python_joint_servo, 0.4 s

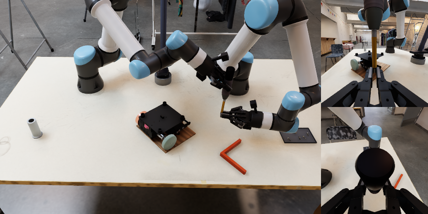R joints 43 23 94 162 62 -25, 433 262 292, 14 77 -63, 98 -18 0, 33. L joints -32 27 119 52 42 -2, 437 286 128, -17 -98 3, -99 17 0, 8. Camera 1334 13 937, -76 -2 -65, -2 100 0
right.servo_j([0.746, 0.407, 1.645, 2.832, 1.079, -0.443])
right.gripper.move(0.033)
left.servo_j([-0.555, 0.465, 2.071, 0.913, 0.732, -0.039])
left.gripper.move(0.008)

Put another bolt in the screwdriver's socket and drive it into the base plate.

right.servo_j([0.713, 0.338, 1.681, 2.784, 1.056, -0.471])
right.gripper.move(0.023)
left.servo_j([-0.626, 0.468, 2.034, 0.929, 0.800, -0.031])
left.gripper.move(0.009)
